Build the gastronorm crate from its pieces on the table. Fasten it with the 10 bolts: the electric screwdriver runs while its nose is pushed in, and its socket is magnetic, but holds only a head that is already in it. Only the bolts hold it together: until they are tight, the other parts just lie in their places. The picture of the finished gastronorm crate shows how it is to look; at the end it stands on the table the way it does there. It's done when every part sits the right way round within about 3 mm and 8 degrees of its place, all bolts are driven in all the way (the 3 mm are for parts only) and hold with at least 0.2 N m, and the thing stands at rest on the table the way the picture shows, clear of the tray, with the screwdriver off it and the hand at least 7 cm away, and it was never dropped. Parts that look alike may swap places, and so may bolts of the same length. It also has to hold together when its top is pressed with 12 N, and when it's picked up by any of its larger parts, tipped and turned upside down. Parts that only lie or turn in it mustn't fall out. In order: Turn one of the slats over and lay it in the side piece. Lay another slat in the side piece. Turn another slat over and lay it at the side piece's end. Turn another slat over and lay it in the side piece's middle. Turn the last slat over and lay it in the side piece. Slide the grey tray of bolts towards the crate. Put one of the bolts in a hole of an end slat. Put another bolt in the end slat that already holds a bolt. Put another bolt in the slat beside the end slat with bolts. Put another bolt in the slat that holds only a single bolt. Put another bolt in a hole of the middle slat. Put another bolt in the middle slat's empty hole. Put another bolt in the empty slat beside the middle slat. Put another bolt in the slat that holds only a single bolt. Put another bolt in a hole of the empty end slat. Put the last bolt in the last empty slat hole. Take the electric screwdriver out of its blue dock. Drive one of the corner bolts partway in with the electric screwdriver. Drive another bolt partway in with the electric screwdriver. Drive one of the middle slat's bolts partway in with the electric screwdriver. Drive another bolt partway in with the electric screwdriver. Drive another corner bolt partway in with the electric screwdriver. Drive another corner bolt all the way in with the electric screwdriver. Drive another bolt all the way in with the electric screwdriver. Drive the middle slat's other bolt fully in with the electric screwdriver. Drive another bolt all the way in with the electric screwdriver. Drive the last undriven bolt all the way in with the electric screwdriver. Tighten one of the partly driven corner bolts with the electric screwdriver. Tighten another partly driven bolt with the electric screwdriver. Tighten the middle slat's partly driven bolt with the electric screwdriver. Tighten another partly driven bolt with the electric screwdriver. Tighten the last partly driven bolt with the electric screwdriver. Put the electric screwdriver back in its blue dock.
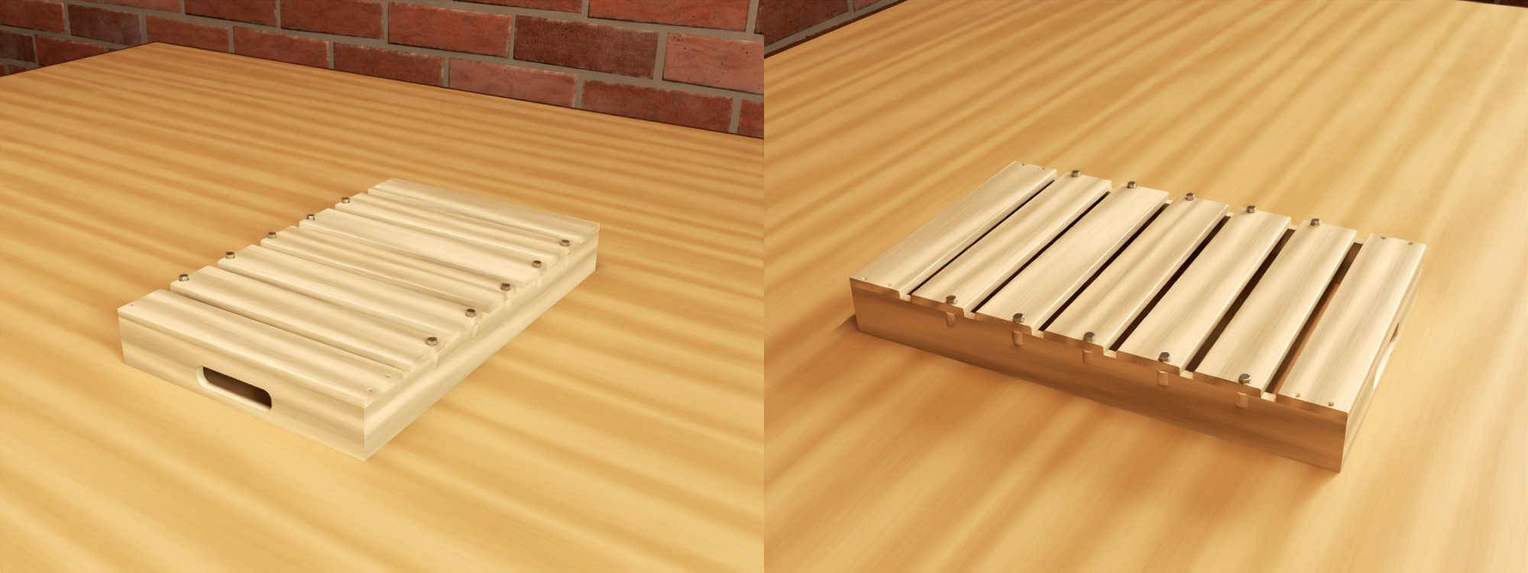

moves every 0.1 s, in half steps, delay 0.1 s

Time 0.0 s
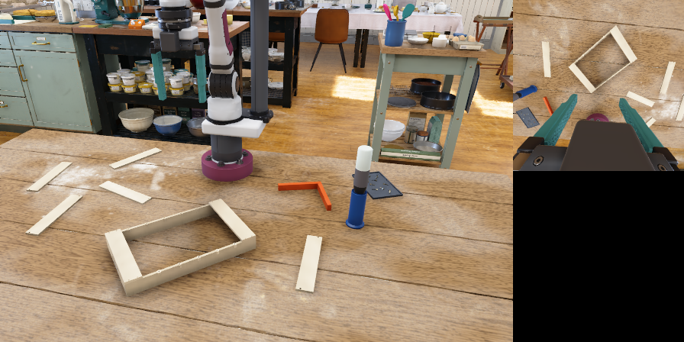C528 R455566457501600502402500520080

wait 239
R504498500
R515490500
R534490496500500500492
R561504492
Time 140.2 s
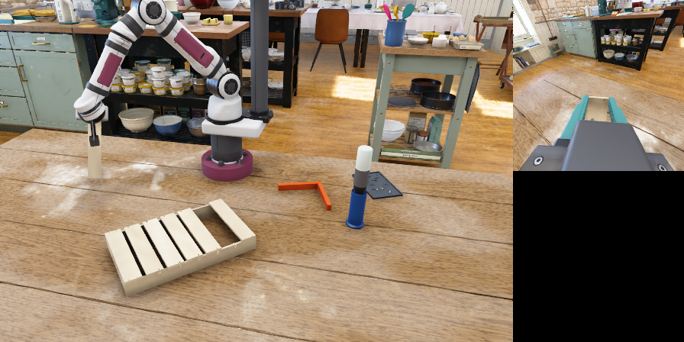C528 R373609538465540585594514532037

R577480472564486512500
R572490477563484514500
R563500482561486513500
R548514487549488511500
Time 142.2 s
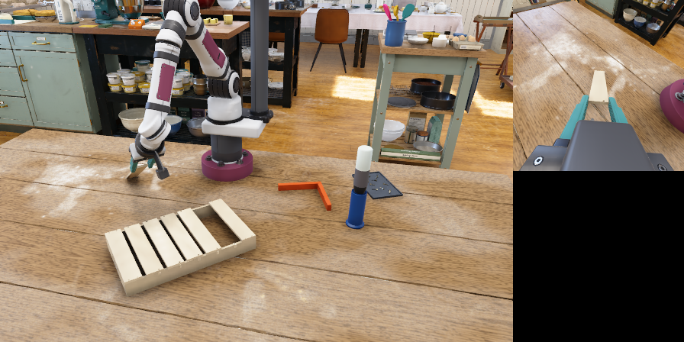C528 R416631495466576556584498554037

R516554476442500462500
R515558478444500463500
R514562480447500466500
R511560483455500472500
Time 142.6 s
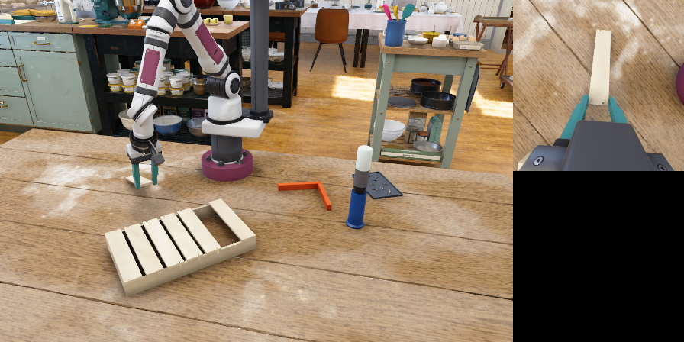C528 R420642488489597520584498555037

R506554490465500480500
R501542496479500487500
R500526500
R500516500
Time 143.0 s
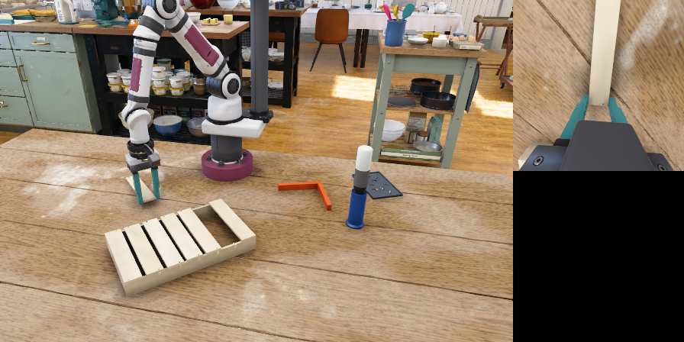C528 R421652486501600500584499555037

R502512501
R501508498498500499514
R502504501498500499509
R500502500
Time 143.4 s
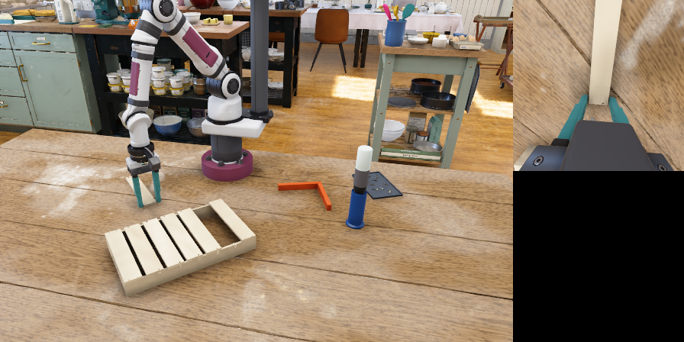C528 R422654486502600499584499555048

hold
R494500509
R487498523
R474498544
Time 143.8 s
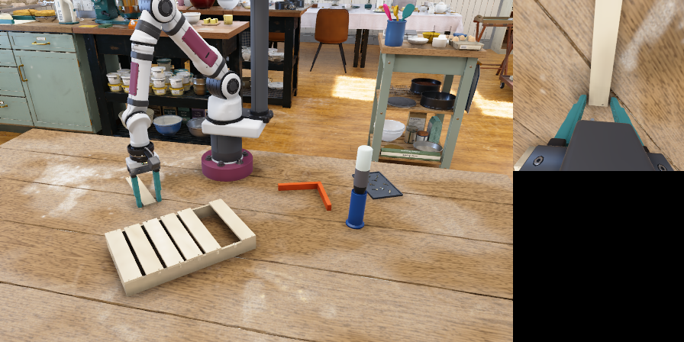C528 R421654487502600499584499555046

R461498562
R458500569502500501500
R462502564
R469502550
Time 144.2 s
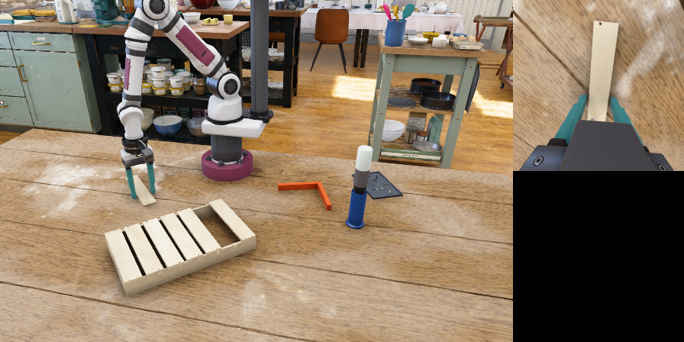C528 R414654499502600498584499555046

R478500534
R486500518
hold
hold
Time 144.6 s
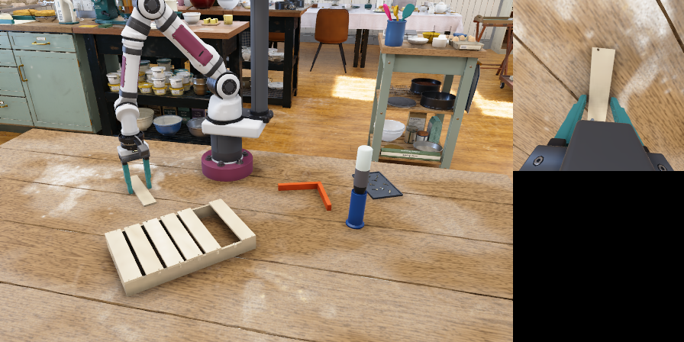C528 R410654505502600498584499555046

hold
hold
hold
hold
hold
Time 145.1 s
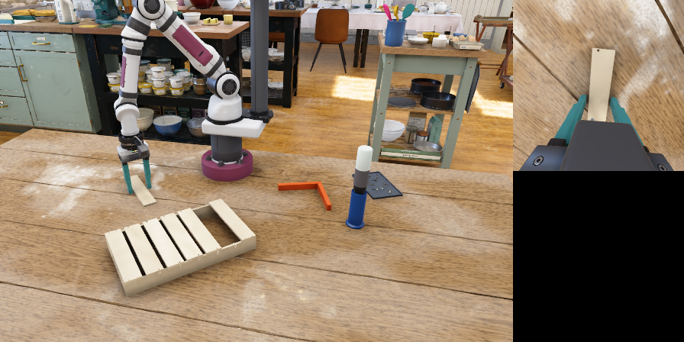C528 R410654505502600499584499555046

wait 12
R500498500500500500482
hold
hold
hold
hold
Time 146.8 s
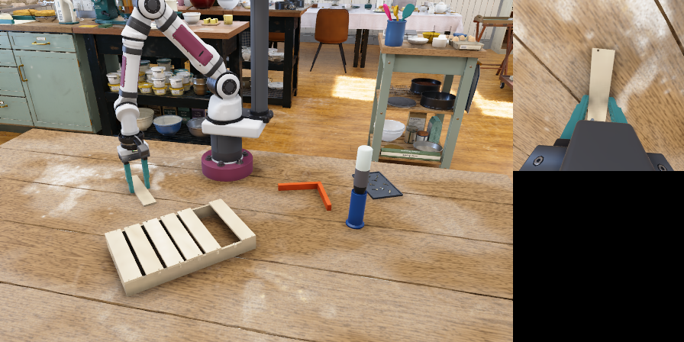C528 R410654505502600499584499555036

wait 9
R500494500
R503478499
R510460491
R531448469
R553446448500502500500
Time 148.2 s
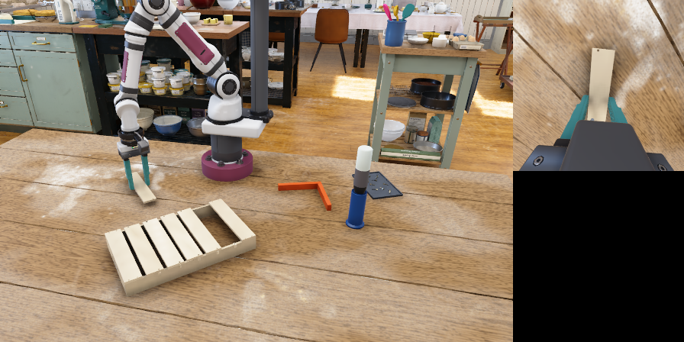C528 R410649504501600499584500555036

R571452433
R580462428
R585472426
R587478427
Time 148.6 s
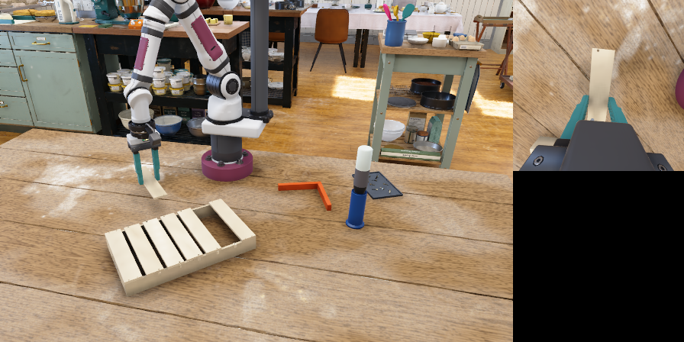C528 R423639492500600500584500554036

R589484426498502495500
R591488426
R589492426
R586494424
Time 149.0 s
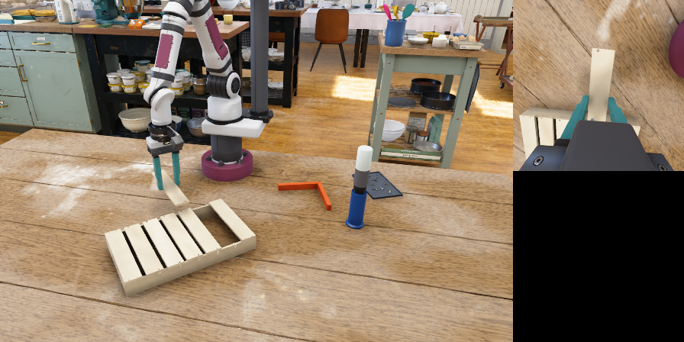C528 R441636477500600500584500554036

R586498424497502497500
R586502424
R583510425
R576516431
